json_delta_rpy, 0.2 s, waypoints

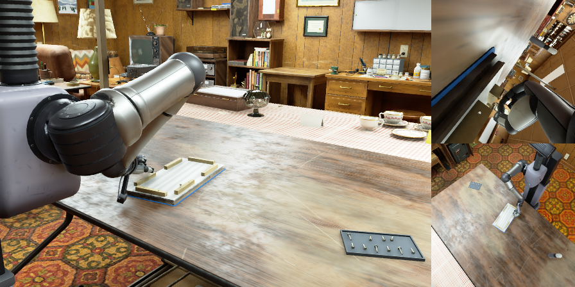R 462 124 41, 91 -21 -36, 22 98 -1, 0, tips 14 34 90, 16 45 91, 6 36 59, -8 34 53. Base. Camera -301 -706 438, 76 59 -27, 62 -79 1

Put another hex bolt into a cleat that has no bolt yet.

{"arm": {"position": {"x": 0.5, "y": -0.3, "z": -3.5}, "rotation": {"roll": 0.1, "pitch": 0.0, "yaw": 0.0}, "thumb": {"thumb_x": -0.3, "thumb_y": -0.2, "thumb_z": -0.3}, "index": {"index_x": -0.1, "index_y": -0.6, "index_z": -0.9}, "middle": {"middle_x": 0.0, "middle_y": 0.0, "middle_z": -0.1}, "ring": {"ring_x": 0.0, "ring_y": 0.0, "ring_z": -0.1}}, "base": {"forward": 0.0, "left": 0.2, "turn_left": 0.0}}
